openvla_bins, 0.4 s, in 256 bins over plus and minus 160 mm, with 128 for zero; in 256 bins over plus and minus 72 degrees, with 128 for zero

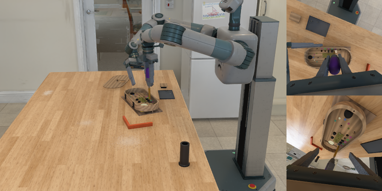R -3 -72 2060, 27 88 -38, 78 3 62, 128. L 37 -91 2001, 5 92 39, 53 30 -80, 34. Base. Camera 1562, -1 -93 -36

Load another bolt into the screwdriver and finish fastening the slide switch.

126 160 119 135 146 120 254 128 128 128 128 128 128 49 128 128 128
